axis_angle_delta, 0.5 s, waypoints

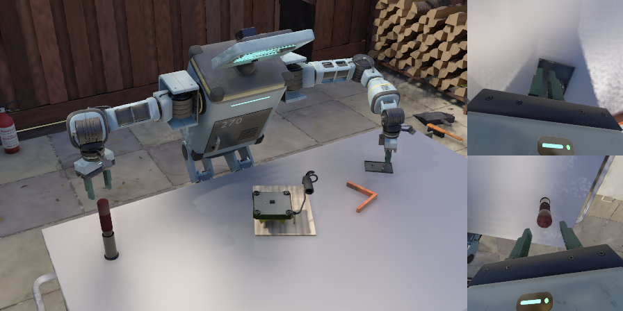R 381 -652 265, 0 1 -100, 42 -91 -1, 56. L 398 538 36, -5 10 -99, 77 -63 -10, 12. Base. Camera 1717 -903 1170, -75 40 -52, 48 88 0

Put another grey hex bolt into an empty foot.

right position: 0.0 0.0 0.0
left position: -0.2 0.5 0.5; rotation: -0.06 0.09 -0.99 36.2; gripper: 1.4
base: 0.0 0.0 0.0
